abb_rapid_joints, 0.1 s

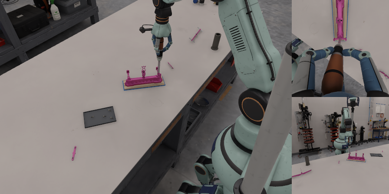R joints 22 27 88 6 57 48, 489 -191 206, 0 4 -100, 28 -96 -3, 22, tips 0 -27 145, 12 6 142, -15 7 142. Torso joints 253. Base. Camera -11 582 836, 42 -55 -73, -80 -60 -1
MoveAbsJ [22.1,27.3,88.3,6.3,56.7,48.3], vmax, fine, tool0;
g_MoveTo 21.5;
Set_thumb [0.0,-26.5,144.8];
Set_index [11.7,6.5,142.1];
Set_middle [-14.6,7.5,142.4];
Set_torso [253.1];
Set_base [0.0,0.0,0.0];

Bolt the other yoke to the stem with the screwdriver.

MoveAbsJ [22.0,27.7,88.5,6.3,56.1,48.3], vmax, fine, tool0;
g_MoveTo 6.9;
Set_thumb [-1.0,2.5,128.8];
Set_index [-1.3,-1.6,134.1];
Set_middle [8.4,-17.5,119.4];
Set_base [0.0,-0.1,0.0];
